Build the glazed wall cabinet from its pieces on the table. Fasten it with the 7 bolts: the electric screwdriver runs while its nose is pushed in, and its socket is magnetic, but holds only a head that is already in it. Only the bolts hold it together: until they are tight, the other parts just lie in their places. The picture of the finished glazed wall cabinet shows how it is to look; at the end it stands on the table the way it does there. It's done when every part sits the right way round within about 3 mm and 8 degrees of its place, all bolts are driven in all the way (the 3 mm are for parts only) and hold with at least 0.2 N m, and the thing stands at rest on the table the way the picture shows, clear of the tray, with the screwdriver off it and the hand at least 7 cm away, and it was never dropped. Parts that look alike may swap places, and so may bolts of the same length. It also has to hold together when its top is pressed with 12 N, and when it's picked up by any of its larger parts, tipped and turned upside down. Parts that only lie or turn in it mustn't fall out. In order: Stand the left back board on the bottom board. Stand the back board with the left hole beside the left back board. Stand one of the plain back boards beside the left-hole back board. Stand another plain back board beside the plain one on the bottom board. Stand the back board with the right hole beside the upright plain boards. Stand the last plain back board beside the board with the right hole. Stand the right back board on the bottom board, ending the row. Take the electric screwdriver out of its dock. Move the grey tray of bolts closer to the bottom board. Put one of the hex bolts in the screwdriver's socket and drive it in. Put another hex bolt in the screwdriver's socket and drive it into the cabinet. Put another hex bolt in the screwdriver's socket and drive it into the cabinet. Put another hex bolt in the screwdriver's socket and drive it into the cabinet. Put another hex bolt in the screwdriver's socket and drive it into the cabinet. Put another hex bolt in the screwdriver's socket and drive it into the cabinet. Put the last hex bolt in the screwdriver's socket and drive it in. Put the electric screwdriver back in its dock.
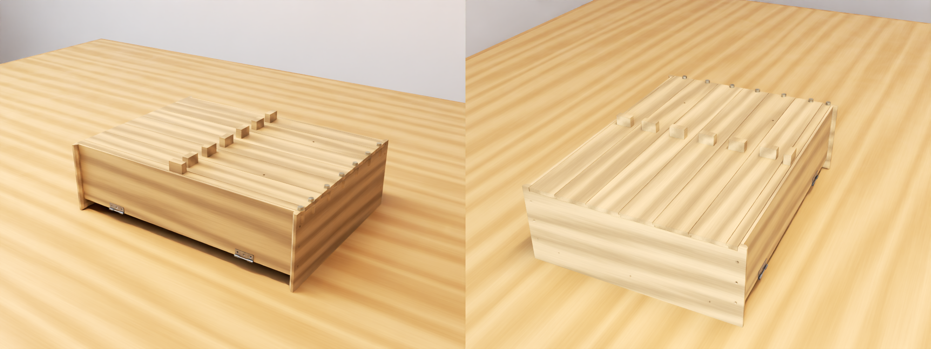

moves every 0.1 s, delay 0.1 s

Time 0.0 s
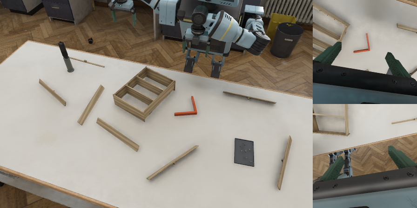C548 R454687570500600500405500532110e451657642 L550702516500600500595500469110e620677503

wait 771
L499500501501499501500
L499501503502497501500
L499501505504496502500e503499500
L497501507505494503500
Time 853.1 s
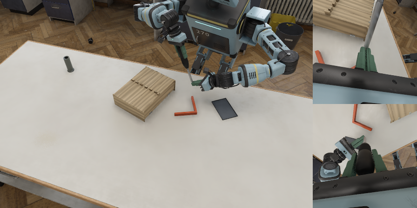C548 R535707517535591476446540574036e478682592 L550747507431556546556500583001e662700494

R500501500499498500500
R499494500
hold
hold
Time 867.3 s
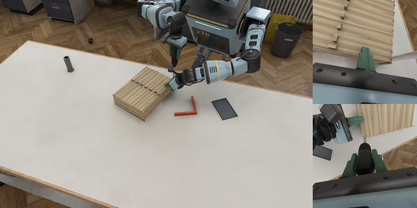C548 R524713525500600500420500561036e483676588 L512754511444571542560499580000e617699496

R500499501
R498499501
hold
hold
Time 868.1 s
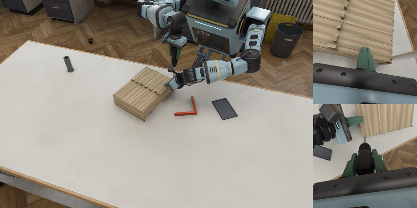C548 R524714526500600500420500561036e483676589 L512754511444571542560499580000e617699496

hold
R501501500
hold
R501500501
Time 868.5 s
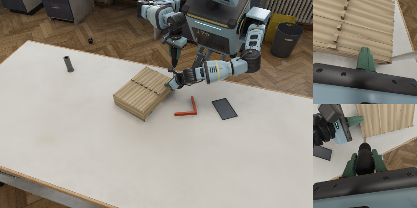C548 R524715526500600500420500561036e483677589 L512754511444571542560499580000e617699496

R500500501
hold
R500500500
hold
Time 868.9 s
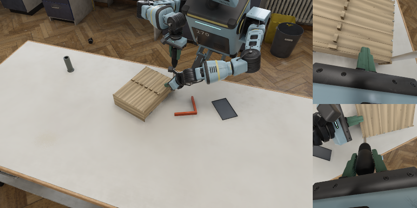C548 R524715526500600500420500561036e483677589 L512754511444571542560499580000e617699496

hold
R501499500
hold
R501499501
hold
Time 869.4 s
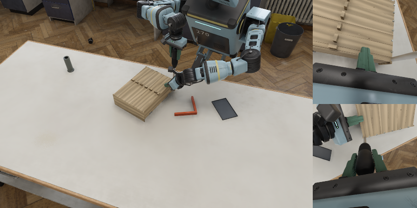C548 R525715526500600500420500561036e483677589 L512754511444571542560499580000e617699496

R499499500
hold
R499500499
hold
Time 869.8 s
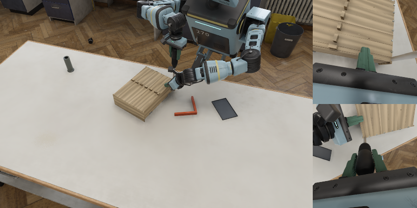C548 R524715526500600500420500561036e483677589 L512754511444571542560499580000e617699496

R501499499
hold
R501499500
R499499501
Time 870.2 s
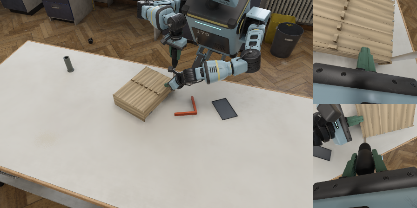C548 R525715526500600500420500560036e483677588 L512754511444571542560499580000e617699496

hold
hold
hold
R500500500
hold
hold
R500501500
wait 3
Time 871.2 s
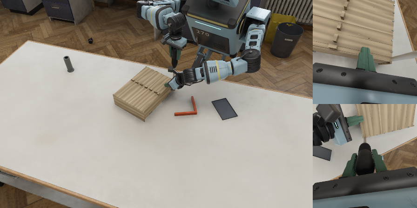C548 R524715526500600500420500561036e483677589 L512754511444571542560499580000e617699496

R500502500
hold
R500499500
hold
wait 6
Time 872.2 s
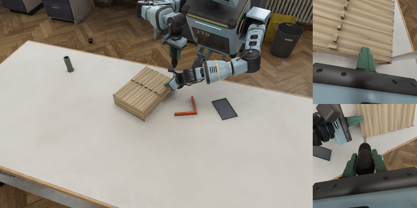C548 R524715526500600500420500561036e483677589 L512754511444571542560499580000e617699496

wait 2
R500500500
R500502500
R500504500
hold
R500504500
R500504500
R500504500
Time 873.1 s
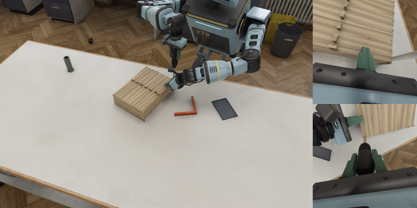C548 R524716526500600499420500561036e483677589 L512754511444571542560499580000e617699496

R500504500
hold
R500505500
hold
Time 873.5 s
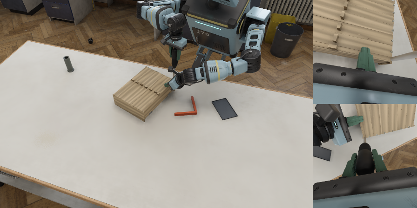C548 R525716526500600499420500561036e482678589 L512754511444571542560499580000e617699496

hold
hold
hold
R500505500
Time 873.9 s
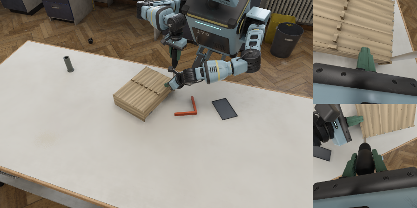C548 R525716526500600499420500561036e482678589 L512754511444571542560499580000e617699496

hold
hold
hold
hold
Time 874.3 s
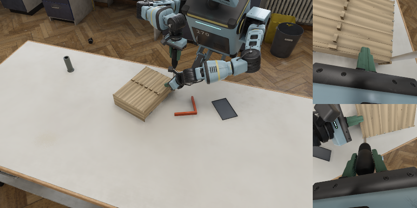C548 R525716526500600499420500560036e482678589 L512754511444571542560499580000e617699496

hold
R500505500
hold
hold
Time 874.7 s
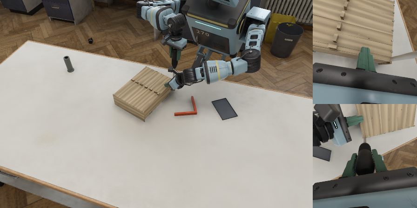C548 R525717526500600499420500560036e482678589 L512754511444571542560499580000e617699496

hold
hold
R500505500
hold
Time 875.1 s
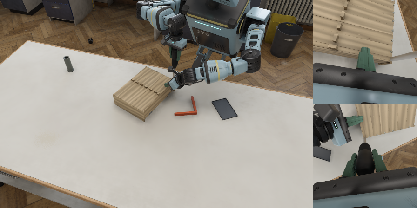C548 R525717526500600499420500560036e482678589 L512754511444571542560499580000e617699496

hold
hold
hold
hold
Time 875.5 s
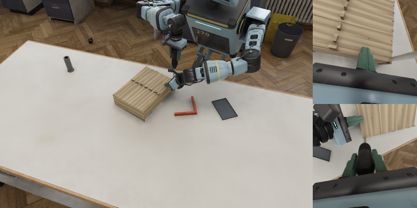C548 R525717526500600499420500560036e482678589 L512754511444571542560499580000e617699496

R500505500
hold
hold
hold
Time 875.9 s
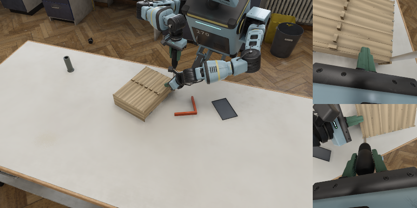C548 R525717526500600499420500560036e482678589 L512754511444571542560499580000e617699496

hold
hold
hold
R500505500
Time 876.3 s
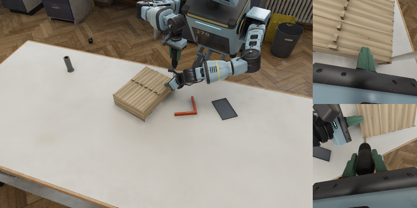C548 R525717526500600499420500560036e482678589 L512754511444571542560499580000e617699496

hold
hold
hold
hold
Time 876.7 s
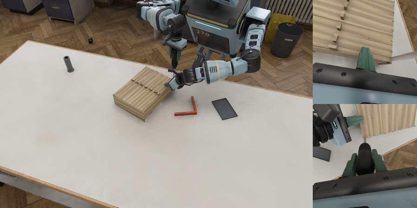C548 R525717526500600499420500560036e482678589 L512754511444571542560499580000e617699496

hold
hold
R500505500
hold
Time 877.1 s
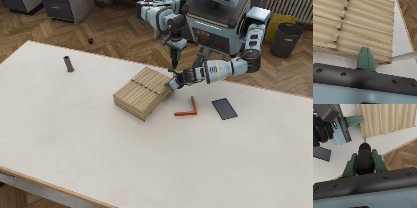C548 R525717526500600499420500560036e482678589 L512754511444571542560499580000e617699496

hold
R500504499501500500500
hold
hold
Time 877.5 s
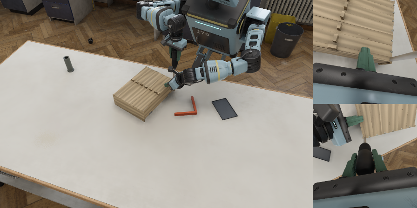C548 R525717526500600499420500560036e482678588 L512754511444571542560499580000e617699496

hold
hold
hold
hold
hold
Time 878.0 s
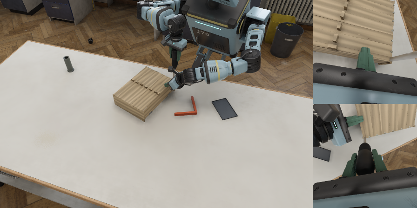C548 R525717526499600500420500560036e483678588 L512754511444571542560499580000e617699496

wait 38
L500501500
R499504500 L500503500
R499503500 L500505500
R499502500 L500505500
R500501500 L500504500
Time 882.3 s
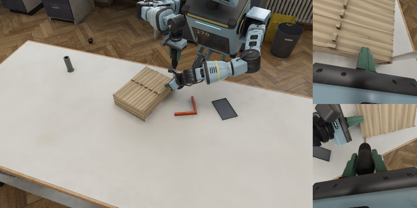C548 R525717526500600500420500560036e482678588 L512755511444571542560499580000e617699496

R500499500 L500505500
R499498500 L499505500
R499497500
R499494500
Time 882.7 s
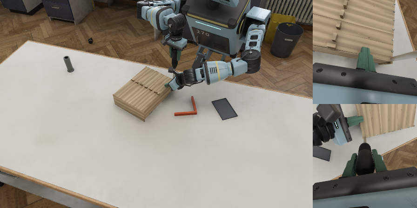C548 R525716526500600500420500560036e483678588 L512755511443571543560499580000e618700496

R500490500
R500489500
R499489500 L500502500
R499487499 L500499499
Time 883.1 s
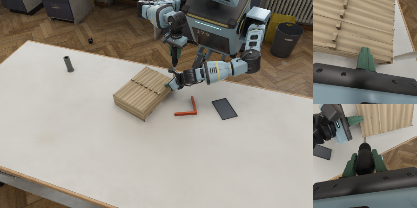C548 R525713526500600500420500560036e483677588 L512755511444571543560499580000e618700496

R499485499e504485503 L499492499
R497484502499500501500e502480508 L502484499498500500514
R488482508496500502500 L512478498495502500507
R477483514494499504500 L524477495491504499512
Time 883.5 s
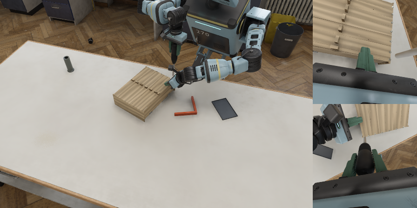C548 R523707526499600499420500560036e484671590 L513751511444572541560501580006e618697496

R468487519492499505500 L537479493487506498500
R464492522491500506500e474497538 L546484491484508497508e536467498
R462493523490500507500 L549487488483508496500
R462492523490499508500 L548487487482509495508
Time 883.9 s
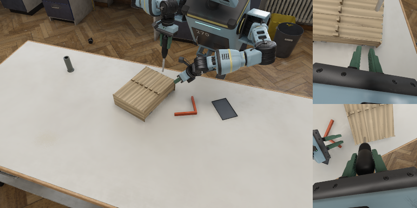C548 R509702535491599486420501560036e475669603 L529742507450581530568515572018e631685494

R462491524490499508500 L548486487483510495500
R462492524490500507500e480505545 L548486488484510494507
R461492524489500507500 L549486489484510493500
R463492524490499507500 L549485490484510493507
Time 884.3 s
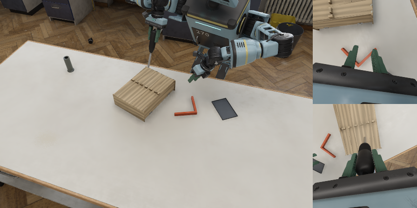C548 R492699545480593470419501559036e465671621 L550736501459590515578526556033e647675496

R470495520492499506500 L549486490484510493500e537495507
R478497514495500504500 L549486489485511492507e536505505
R486497508497500503500 L549485487486511491500e533511505
R491498504498500502500 L548486486486511490507e531512506
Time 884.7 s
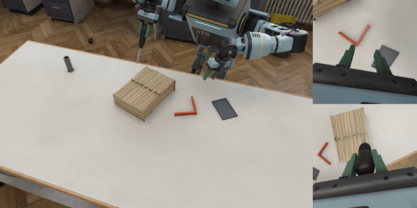C548 R480697553473588460418501558036e460675638 L572729497470595498588529537047e664673499

R496498503 L547485486486511490500e529512506
L543486487488510490504
L535490490490508492500e519510506
L526494494493506493500
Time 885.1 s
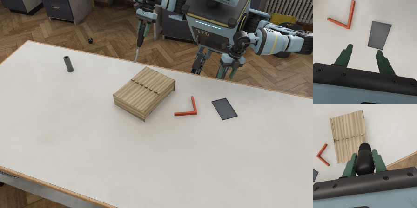C548 R478697554472587459418501558036e460675641 L591723491481597483596522518058e677677502

L517496497496504495500
L510497498497502497500
L505499500
L502500500500500500504
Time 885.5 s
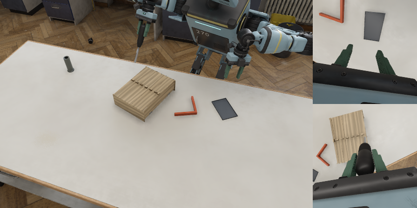C548 R478697554472587459418501558036e460676640 L598721490486597478598517512058e682680503

hold
hold
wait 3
L500500500500500500503
hold
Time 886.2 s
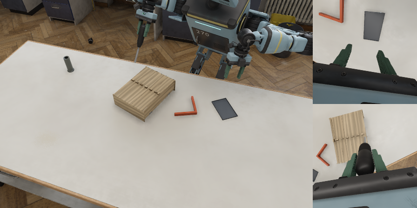C548 R478697554472587459418501558036e460676640 L598721490486597478598517512062e682680504

L500500500500500500494
hold
B501498500
B501494500
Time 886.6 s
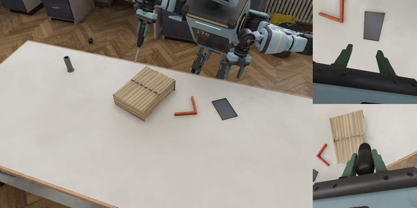C548 R478697554472587459418501558036e460676640 L598721490486597478598517512059e682680504

B502490500
R499499501499500500500 B503487500
B505484500
B506480500
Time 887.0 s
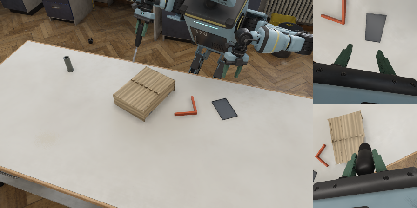C548 R474697555472587459418501558036e456676642 L594721491486597478598517512059e678680505

B506477500
B506474500
B507471500
B508469500
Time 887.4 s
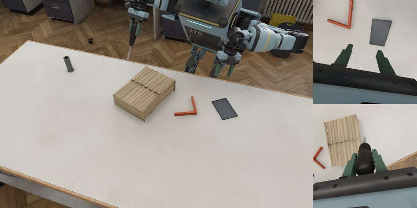C548 R465697558472587458418501558036e446676645 L585722495486597478598517512059e669680508

B509467500
B509465500
B509464500
B510463500
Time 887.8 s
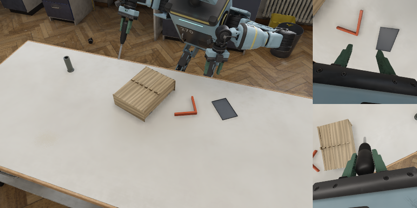C548 R451697563472587458418501558036e432676650 L570722499486597478598517512059e655680513

B510462500
B510462500
B510462500
B510462500
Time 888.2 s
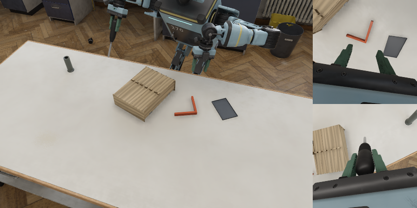C548 R434697569472587458418501558036e416676656 L554722505486597478598517512059e638680519

B510463500
B509464500
B509466500
B508468500
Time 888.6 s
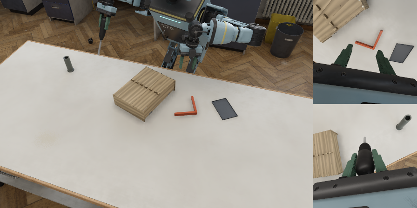C548 R418697575472587458418501558036e400676661 L538721511486597478598517512059e622680524

B508470500
B507472500
B506475500
B506478500
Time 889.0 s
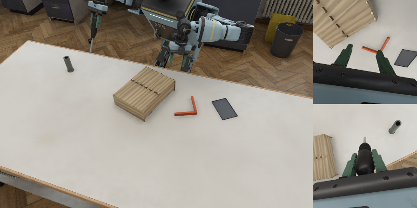C548 R405697579472587458418501558036e387676666 L525721515486597478598517512059e609680529

B505481500
B504484500
B503487500
B502491500
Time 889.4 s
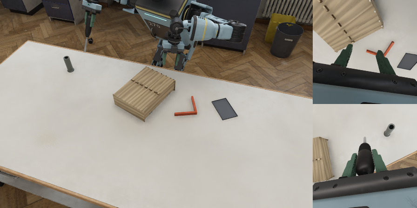C548 R397697582472587458418501558036e379676669 L516721518486597478598517512059e601680532

B501495500
hold
hold
hold
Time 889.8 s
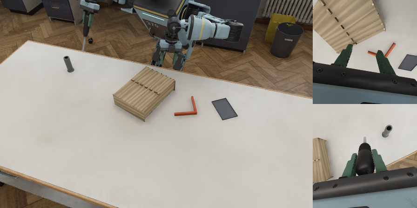C548 R394697583472587458418501558036e376676670 L514721519486597478598517512059e598680533

hold
hold
R500499500
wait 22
R494500500502500499500
